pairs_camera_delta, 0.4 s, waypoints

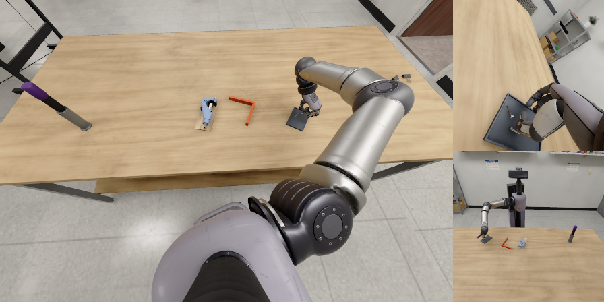R 350 -166 673, -3 41 91, 71 65 -26, 5, tips 15 27 90, 15 52 92, 6 37 63, -8 34 55. Base. Head -24 64. Camera 560, 0 -44 -90

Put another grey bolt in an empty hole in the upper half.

position x=+0 y=-5 z=+10 rotation rx=+0.0 ry=-0.3 rz=-0.4 grip=-5 thumb thumb_x=+1 thumb_y=+10 thumb_z=-4 index index_x=+2 index_y=-10 index_z=-4 middle middle_x=+0 middle_y=+0 middle_z=-5 ring ring_x=+0 ring_y=+0 ring_z=-3 | base forward=+0 left=+0 turn_left=+0.0 | head pan=+0.1 tilt=+0.0
